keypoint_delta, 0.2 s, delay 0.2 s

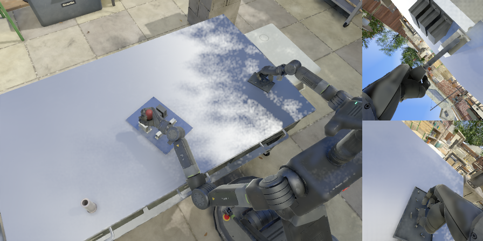R 556 1224 1000, -10 99 -4, -75 -5 66, 3, tips 17 34 107, 19 60 107, 6 43 74, -10 40 66, -21 39 60. L -172 1075 630, -100 3 0, 0 -12 -99, 0, tips 35 -62 104, 20 -35 71, 6 -34 71, -9 -30 68, -21 -29 66. Base. Camera 1244, 4 87 50, 100 -4 0

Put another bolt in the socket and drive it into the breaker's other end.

R497519496504501497498500503t500500499i500500500m500500500r500500499l500500500 L506442494501500500501500500t499497499i501492485m499489484r499490483l499488481 B500500500
